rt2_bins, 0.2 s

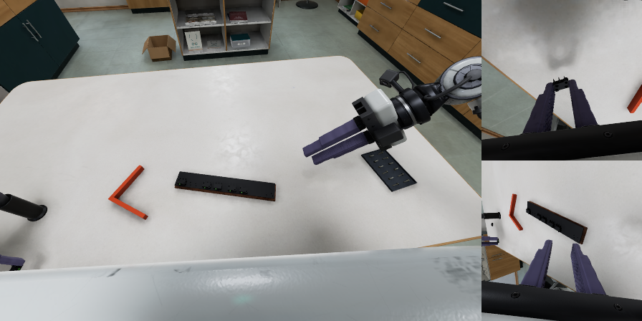R 387 -192 171, -1 70 -71, -9 -71 -70, 33. L 188 500 66, -7 -39 -92, 95 -31 5, 25. Base. Camera 141 -4 528, 56 -3 -83, -5 -100 0

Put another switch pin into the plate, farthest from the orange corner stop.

0 130 148 130 157 170 98 189 120 92 136 110 116 99 254 128 128 128
